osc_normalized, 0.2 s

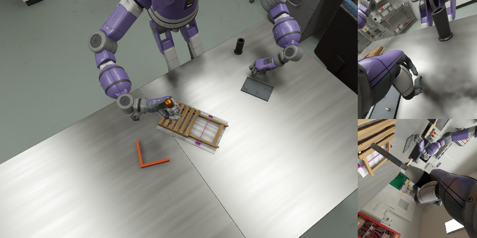R 509 -361 217, 97 25 -2, -25 97 -5, 0, tips 35 63 103, 20 36 70, 6 35 69, -9 32 63. L 417 187 3, -8 -4 -100, 62 78 -8, 3, tips 18 -34 106, 19 -60 108, 6 -44 74, -10 -40 66. Base. Camera 899 -590 1100, -39 22 -89, 55 84 -3

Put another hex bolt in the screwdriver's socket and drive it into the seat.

[0.000, 0.000, 0.000, 0.000, 0.000, 0.000, 1.00, 0.000, 0.000, 0.000, 0.000, 0.000, 0.000, 0.000, 0.000, 0.000, 0.000, 0.000, 0.000, 0.005, 0.004, -0.035, 0.000, 0.000, 0.000, 0.95, 0.000, 0.000, 0.000, 0.000, 0.000, 0.000, 0.000, 0.000, 0.000, 0.000, 0.000, 0.000, 0.000, 0.000, 0.000]
